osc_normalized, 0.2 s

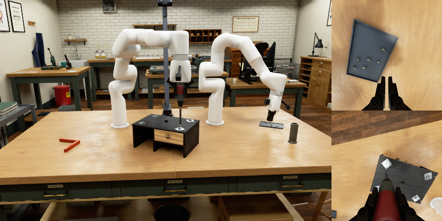R 518 41 328, 1 -1 -100, -20 -98 0, 36. L 187 660 73, -1 -14 -99, 100 -10 1, 6. Camera 1756 -84 585, -96 4 -27, 5 100 -1

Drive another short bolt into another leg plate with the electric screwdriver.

[0.000, 0.000, 0.000, 0.000, 0.000, 0.000, 1.00, -0.166, 0.068, -0.057, 0.073, 0.001, 0.233, 0.82]
